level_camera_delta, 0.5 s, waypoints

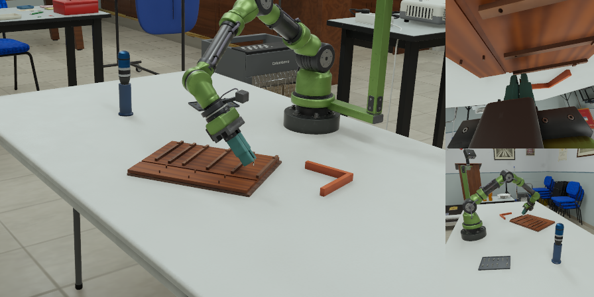R 69 542 1469, 57 79 -22, 38 -1 93, 6. Camera 598, 1 33 94, 100 -2 0

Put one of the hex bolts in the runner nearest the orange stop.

R515514496500501501494
